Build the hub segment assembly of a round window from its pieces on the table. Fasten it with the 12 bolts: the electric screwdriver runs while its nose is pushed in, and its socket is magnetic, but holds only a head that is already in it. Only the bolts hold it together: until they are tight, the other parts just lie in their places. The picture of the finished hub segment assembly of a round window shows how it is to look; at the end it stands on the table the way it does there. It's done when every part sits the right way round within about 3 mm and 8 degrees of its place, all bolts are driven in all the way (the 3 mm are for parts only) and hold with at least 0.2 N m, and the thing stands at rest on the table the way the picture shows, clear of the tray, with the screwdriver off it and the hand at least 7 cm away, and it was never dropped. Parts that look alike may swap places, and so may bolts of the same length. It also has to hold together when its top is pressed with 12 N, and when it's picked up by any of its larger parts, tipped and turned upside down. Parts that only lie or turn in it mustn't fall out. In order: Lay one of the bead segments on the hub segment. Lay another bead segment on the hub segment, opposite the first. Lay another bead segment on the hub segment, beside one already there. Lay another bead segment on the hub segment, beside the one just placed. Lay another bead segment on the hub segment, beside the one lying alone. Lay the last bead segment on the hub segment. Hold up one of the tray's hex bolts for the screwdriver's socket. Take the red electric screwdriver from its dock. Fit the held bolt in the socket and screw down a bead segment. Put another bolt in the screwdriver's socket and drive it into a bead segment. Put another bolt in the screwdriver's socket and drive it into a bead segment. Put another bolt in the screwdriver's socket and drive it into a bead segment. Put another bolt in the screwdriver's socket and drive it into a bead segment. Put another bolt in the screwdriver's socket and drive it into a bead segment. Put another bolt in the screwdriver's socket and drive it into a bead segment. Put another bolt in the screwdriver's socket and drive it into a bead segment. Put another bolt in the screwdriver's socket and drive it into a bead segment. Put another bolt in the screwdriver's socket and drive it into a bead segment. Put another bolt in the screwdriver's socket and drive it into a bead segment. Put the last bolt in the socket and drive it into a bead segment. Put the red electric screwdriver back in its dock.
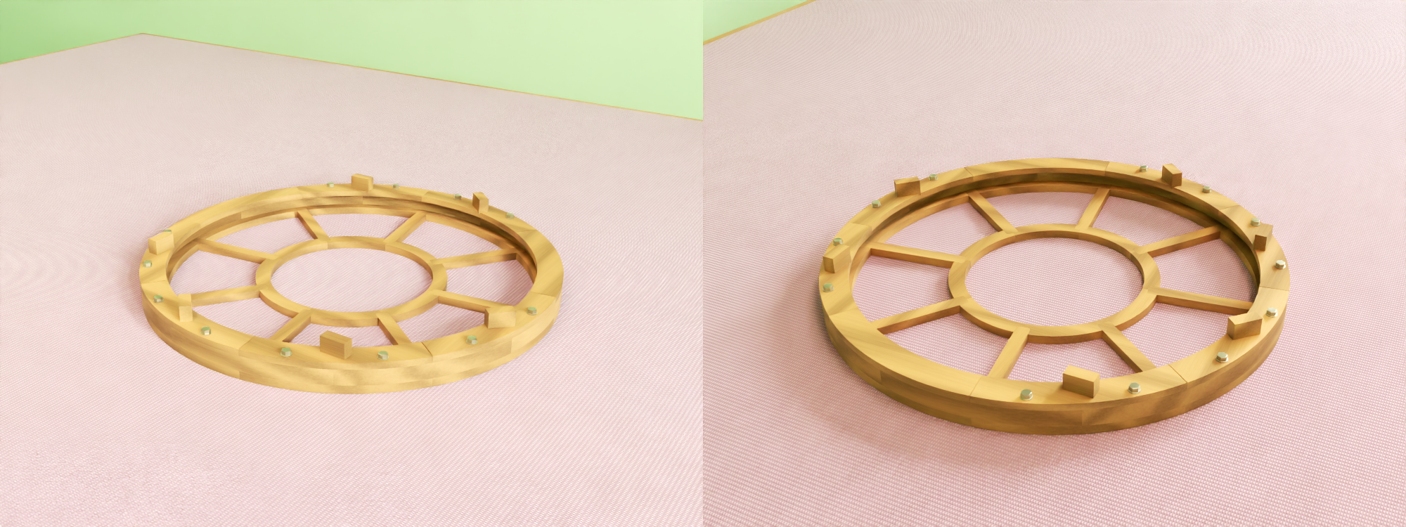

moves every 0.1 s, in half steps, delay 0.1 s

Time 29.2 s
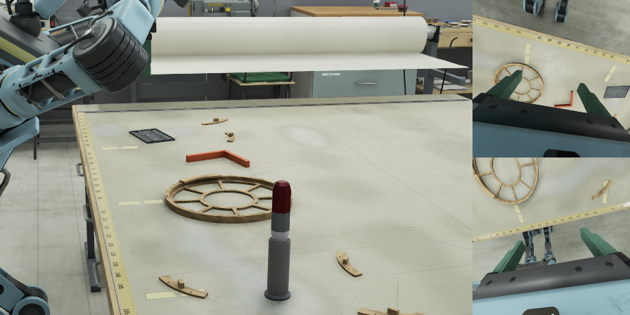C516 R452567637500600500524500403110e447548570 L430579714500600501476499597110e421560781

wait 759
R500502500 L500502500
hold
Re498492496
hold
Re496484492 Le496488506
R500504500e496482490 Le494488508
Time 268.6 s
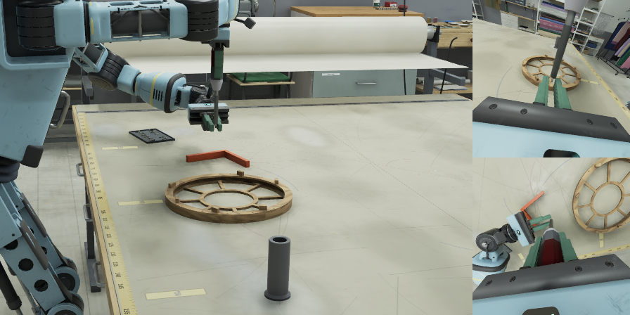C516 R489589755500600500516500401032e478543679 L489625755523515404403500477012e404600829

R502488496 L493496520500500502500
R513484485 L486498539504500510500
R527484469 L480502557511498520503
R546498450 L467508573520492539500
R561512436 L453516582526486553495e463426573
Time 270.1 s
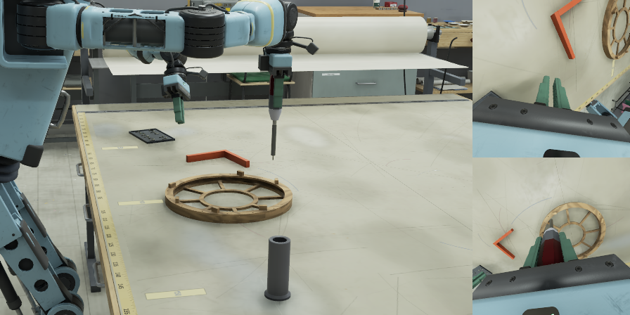C516 R528600713499600500516501401032e482548651 L460634807511587452479455413009e385564857

R533540465 L451524582539446532500
R519540483 L448526584539446528500
R508532494 L450530584539448522500
R502518498 L457536578535452517500
L465540561526464511500e496498500
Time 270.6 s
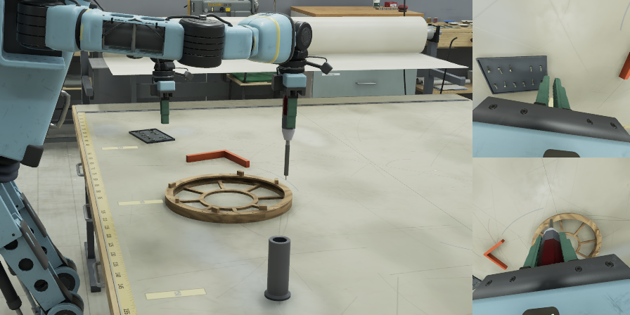C516 R534610706500600500516500401032e482553650 L447641829503599489532489406009e378559859

R500500500 L476540539518478507500
L489530518510490502500
L494524504
L498512500
hold
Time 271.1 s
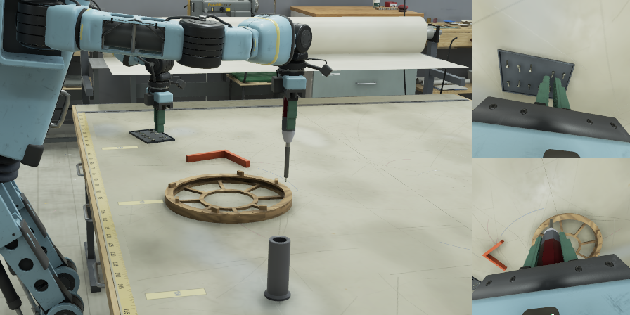C516 R534611706500600500516500401032e481553650 L443649836499600501546501411009e378560859

hold
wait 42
R498502500 L500504498
R494506498 L500510498
R494508496 L500514498
R496508498 L500516498
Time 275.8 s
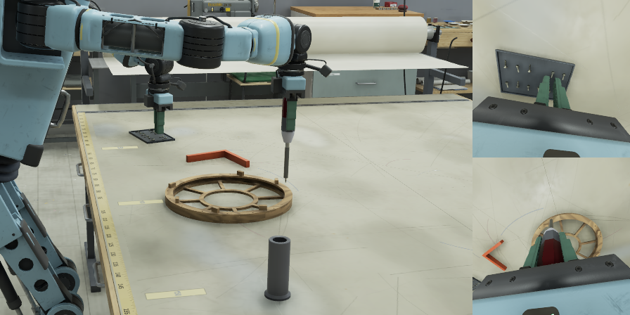C516 R534612706500600500516500401032e481554649 L443650836499600501546501411009e378561859

R498506500 L498516498
L498512500
R500500500 L500508500
L500506500
L500506500
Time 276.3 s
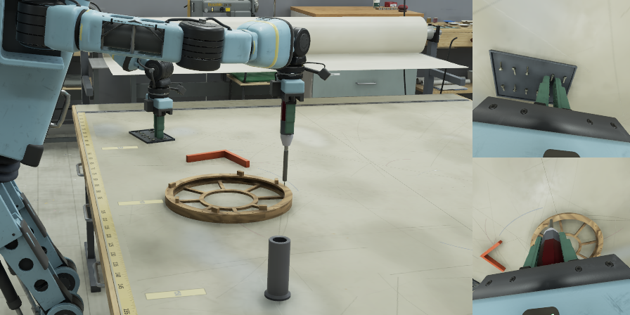C516 R533613706500600500516500401032e481554649 L443654836499600501546501411009e379562858

L500504502500500500491
hold
hold
hold
hold
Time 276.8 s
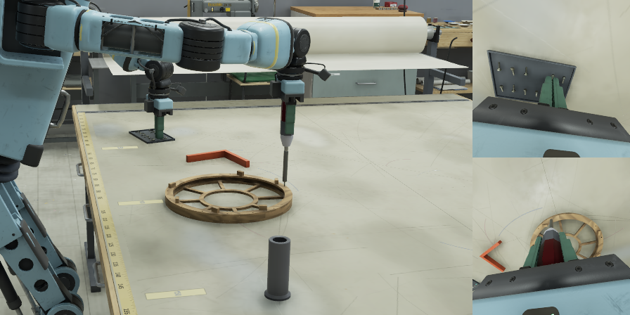C516 R533614706500600500516500401032e481554649 L443654835499600500545501411002e379562858

R500498500
hold
R498500500
hold
L498504502
hold
R502498502
R502498500
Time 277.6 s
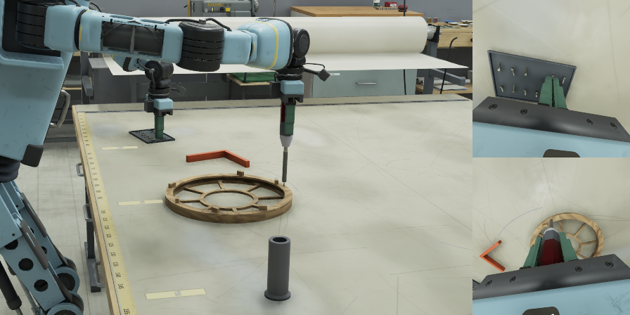C516 R533614705500600500516500401032e481555649 L443654836499600500545501411002e379562858

hold
hold
hold
R498498502
R498500502
R500500502
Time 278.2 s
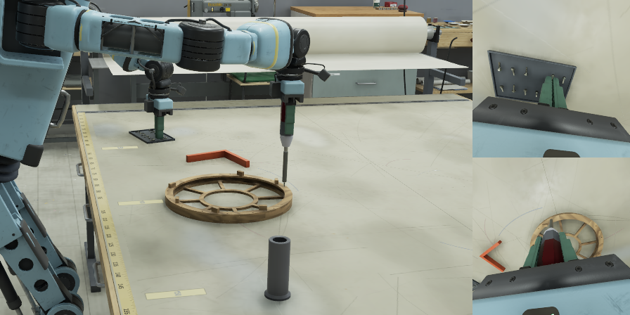C516 R533614706500600500516500401032e481555649 L443654836499600500545501411002e379562858

R500502500
hold
R500500500
hold
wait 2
R500498500498500500500
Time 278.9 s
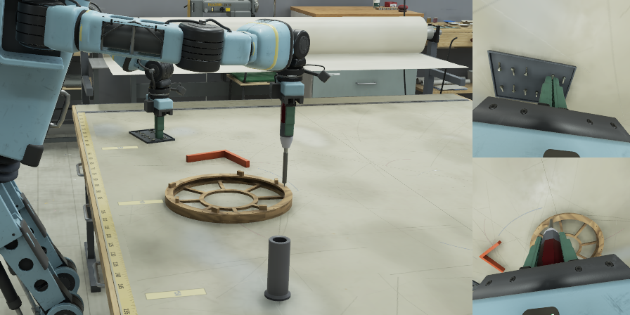C516 R533615705500600500516500401032e481555649 L443654836499600500545501411002e379562858

hold
hold
hold
hold
hold
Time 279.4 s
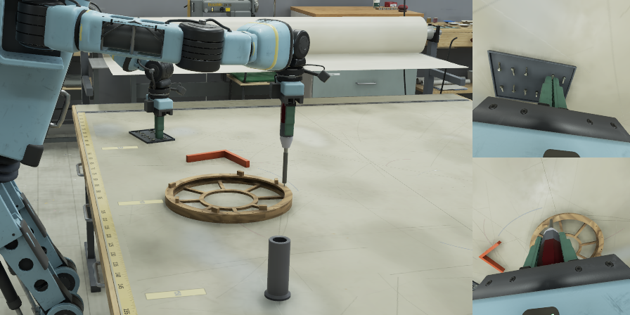C516 R533615706500600500516500401032e481555649 L443654836499600500545501411002e379562858

hold
hold
hold
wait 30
L498502502
R500504500 L498494502
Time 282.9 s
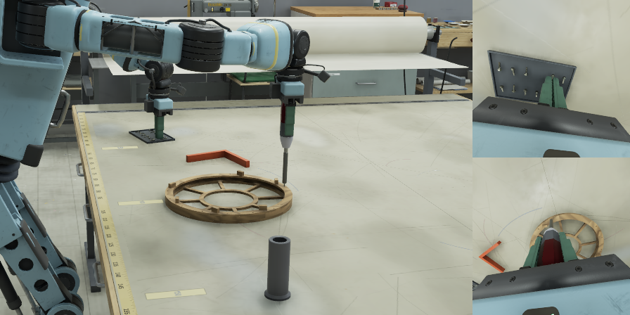C516 R533615705500600500516500401032e481555649 L443654836499600500545501411002e379562858

R500510500 L498484502500500500500
R500512500 L504472496496504498500
R500512500 L508466488492508498500
R500514500 L513462477486516497500
R500512500 L517458469482524495500
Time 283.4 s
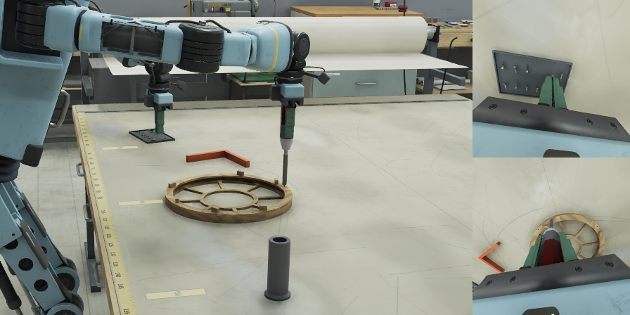C516 R533616706500600500516500401032e481556649 L443649835500600498543498410002e378561859

L526458461478528491500
L530466455476532489500
R500510498 L532472449475534487500
L532478447475534485500
L532482449475532483500
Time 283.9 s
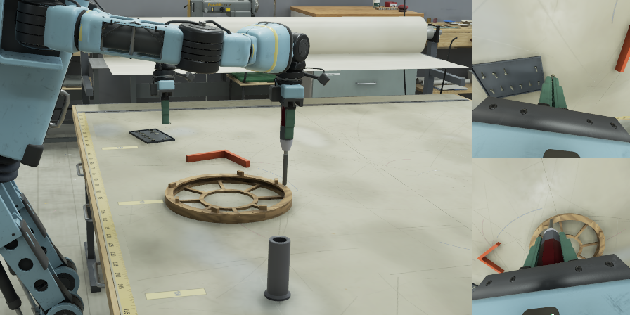C516 R533617706500600500516500401032e481556650 L450639824505597477517477404002e378559859

R500510498 L530484449475532481500
L530484451477532479500
L532486453477532477500e518508497
L532488451477532477500
L530488451477530475500
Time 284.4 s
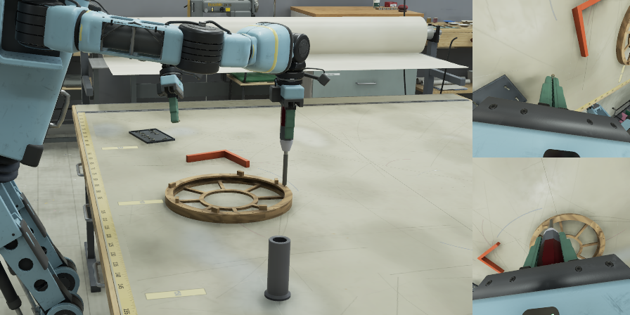C516 R533617706500600500516500401032e481556650 L458635810511588454482456412002e382562858

R498510498 L530488453477528473500
L530490453477528471500
L530490453479528471500
L530490453479526469500
R500510500 L530490455479524467500
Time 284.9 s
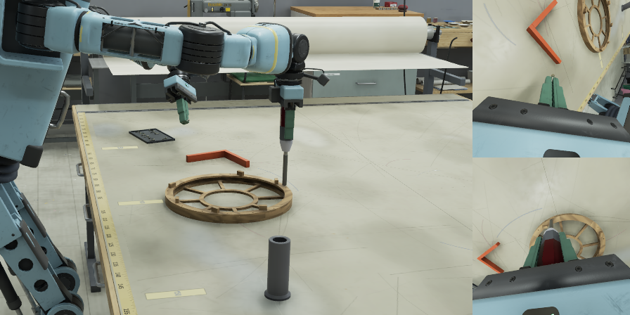C516 R533617706500600500516500401032e481556649 L466632797516573433448448432002e387568855

L530490455477522467500
L532488453479520465500
R500510498 L532488451480520463500
L532486451480518463500
L530488449480516463500
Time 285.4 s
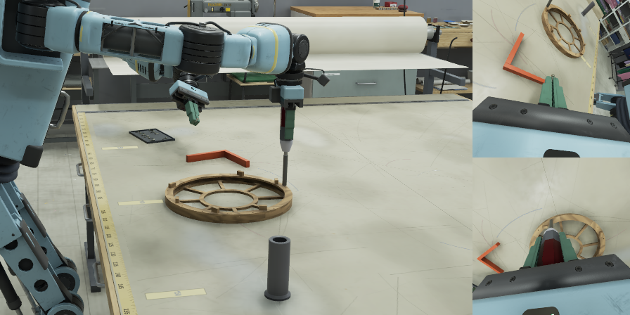C516 R533617706500600500516500401032e481556649 L474629785520552417421458455002e392578850

R500512498 L530488449482514461500
L530488449482512461500
L530488449482510463500
L530490447483508465500e526538459
L528490451485506469500
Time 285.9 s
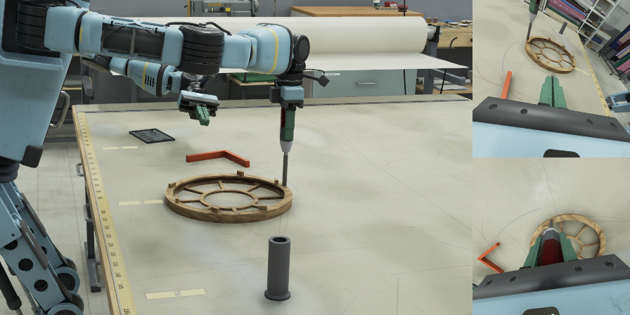C516 R533617706500600500516500401032e481557649 L482625771522529407406482472002e398590841

L524492455487506473500
L518500459491504484500
L515500465496500492500
L511502472
L507504478500500498500
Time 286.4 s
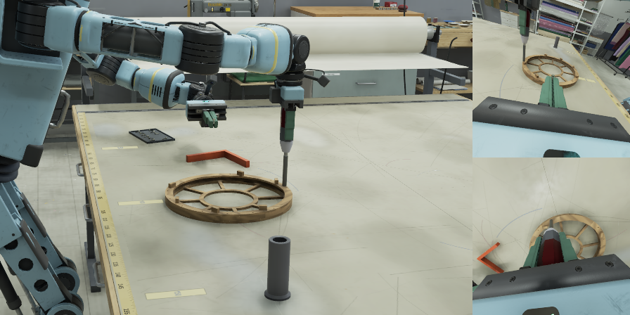C516 R533618706500600500516500401032e481556650 L488624759523515404403499477002e403597832

L507504482
L505504486
hold
hold
hold
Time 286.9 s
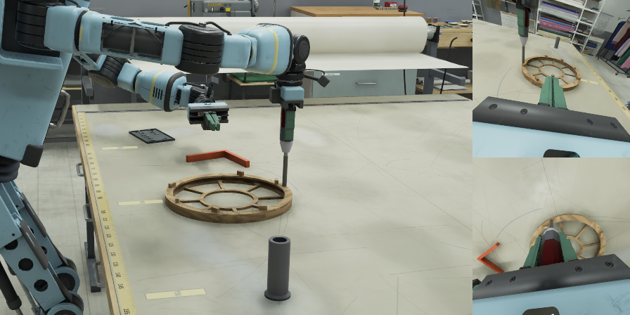C516 R533618706500600500516500401032e481557650 L489624755523515404403500477002e405598830

hold
hold
hold
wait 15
R498508496500500498500
R496502492504500496500
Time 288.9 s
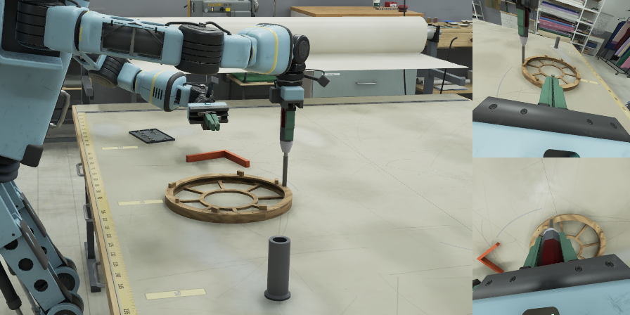C516 R533618706500600500516500401032e481556650 L489624755523515404403500477002e405598830

R491500484512500491500
R483502471523500485500
R478504463529500481500
R476508461531500479500
R476510463529500479500e456512396
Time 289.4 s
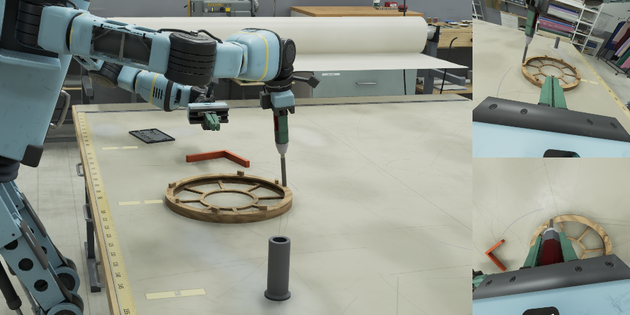C516 R529617700512597519517516403032e477559631 L489624755523515404403500477002e405598830

R477510467527500483500
R481506473521500487500
R487496483
R488478498
R477454513498500502500
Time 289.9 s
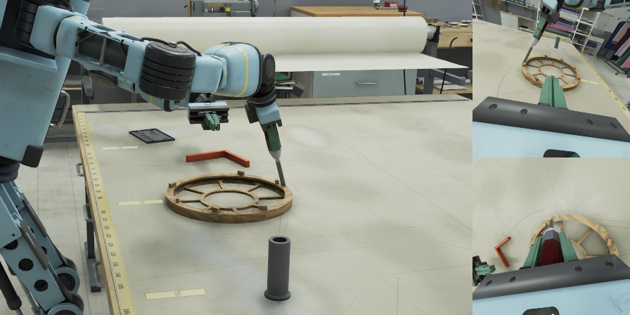C516 R525618693524590536520531407032e467561611 L489624755523515404403500477002e405598830

R465440533494500506500
R458440558490500508500
R457448578486500509500
R456452586484500509500
R456454586486500509500
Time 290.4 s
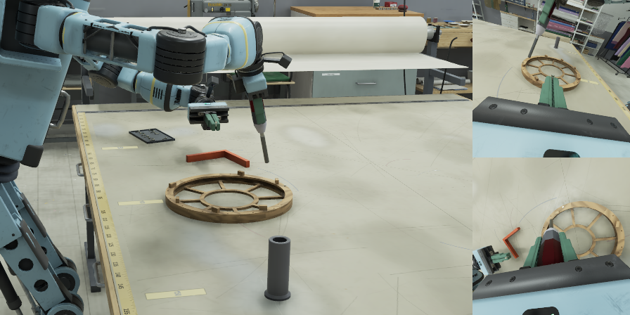C516 R515604706519594528519524405032e473556618 L489624755523515404403500477002e405598830

R458454586486500511500e534464596 L500500500
R458452588484500511500
R458452586484500511500
R456456584484500511500
R458452584486500509500
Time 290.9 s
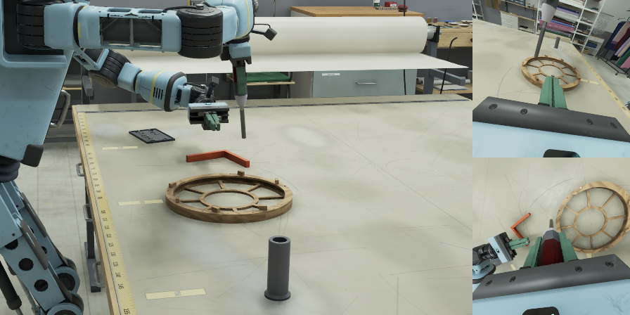C516 R504592729508599513517511402032e481547645 L489625755523515404403500477002e405598830

R456452584488500507500
R459458580488500507500
R463468573490500508500
R467482561494500506500
R476496545496500502500
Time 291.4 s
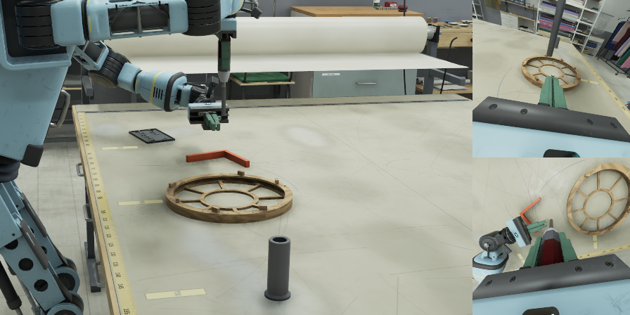C516 R493582751501600501516501401032e480539673 L489624755523515404403500477002e405598830

R487506525
R496510510
hold
hold
hold
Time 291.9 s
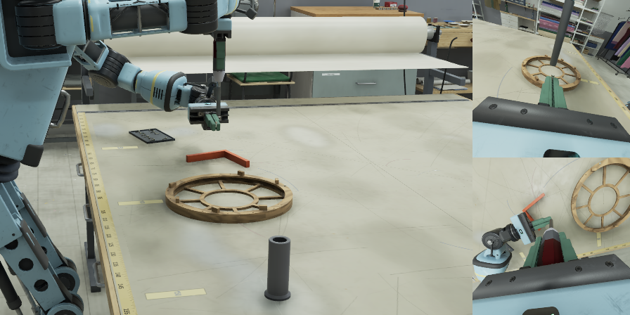C516 R490583755501600500516500401032e478539680 L489624755523515404403500477002e405598830

hold
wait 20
R496504500
R490512502
R490518502
R496518500
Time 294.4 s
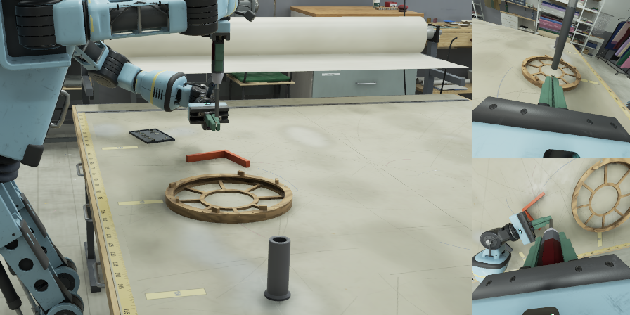C516 R489585756501600500516500401032e478540680 L489624755523515404403500477002e405598830

R502514500500500502500
R502508500
R500504500500526500500
R498502500500572500500
R498500500500606500500
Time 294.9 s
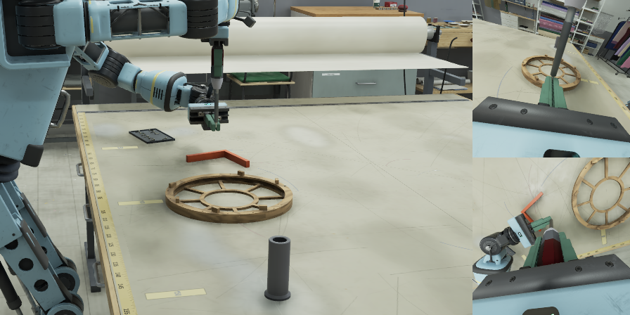C516 R489588756500600500502500400032e478542680 L489625755523515404403500477002e405598830

R498500500500616500500
R498500502500618500500
R498500500500618500500
R498498500500566500500
R498498498502474502500
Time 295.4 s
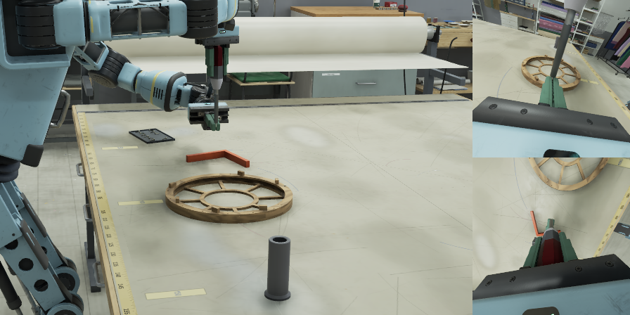C516 R489589756500600499415500447032e478542680 L489624755523515404403500477001e405598830

R500498498500406502500
R500498500500384502500
R500498500500382502500
R498500500500382500500
R498500500500408500500
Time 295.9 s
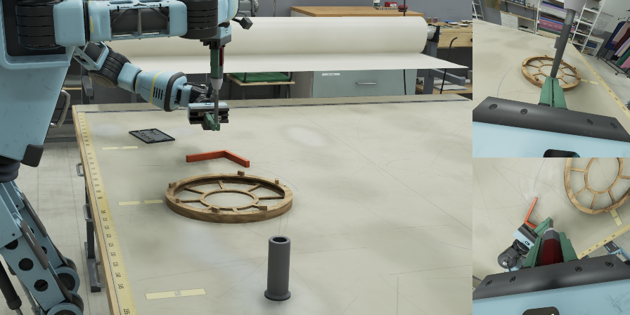C516 R489589756500600500485500401032e478542680 L489624755523515404403500477001e405598830

R498498500500454502500
L500498500
hold
hold
hold
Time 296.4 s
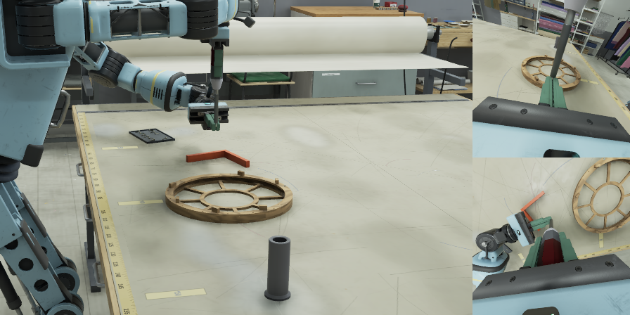C516 R489589756500600500516500401032e478542679 L489624755523515404403500477001e405598830

hold
hold
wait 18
L500500500500500500514
L500500500500500500510
hold
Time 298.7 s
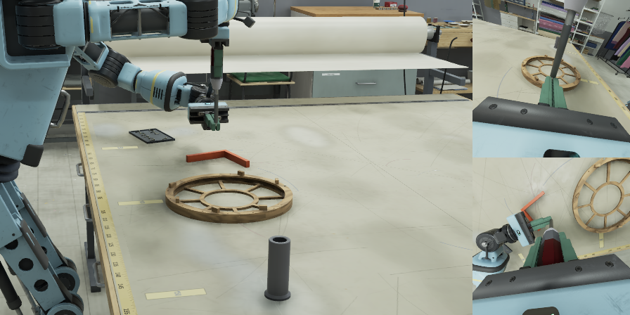C516 R489589756500600500516500401032e478542679 L489624755523515404403500477006e405598830

hold
hold
R500496500 L498500506
R502490498 L495498516
R510486488 L489498532502500506500
